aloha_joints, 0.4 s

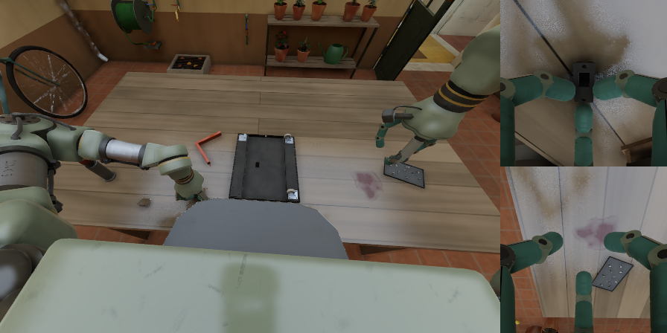R joints 113 69 -100 122 -116 116 -138, 382 -346 1020, 0 0 -100, 88 -48 0, 46, tips 0 -31 147, 26 16 147, -27 16 147. L joints 78 50 -113 133 -144 87 62, 324 221 772, 0 1 -100, 100 -2 0, 19, tips 0 18 131, 15 -9 131, -15 -9 131. Torso joints 347. Base. Camera 94 4 1367, 53 4 -85, 7 -100 0
[1.358, 0.878, -1.965, 2.314, -2.510, 1.515, 1.078, 0.14, 0.000, 0.018, 0.131, 0.015, -0.009, 0.131, -0.015, -0.009, 0.131, 1.971, 1.208, -1.752, 2.132, -2.029, 2.033, -2.402, 0.32, 0.000, -0.031, 0.147, 0.026, 0.016, 0.147, -0.027, 0.016, 0.147, 0.347, 0.000, 0.000, 0.000]

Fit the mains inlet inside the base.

[1.358, 0.877, -1.965, 2.315, -2.510, 1.516, 1.079, 0.10, 0.000, 0.017, 0.131, 0.013, -0.007, 0.131, -0.014, -0.008, 0.131, 1.971, 1.208, -1.752, 2.132, -2.029, 2.033, -2.402, 0.32, 0.000, -0.030, 0.146, 0.026, 0.015, 0.146, -0.026, 0.015, 0.147, 0.347, 0.000, 0.000, 0.000]
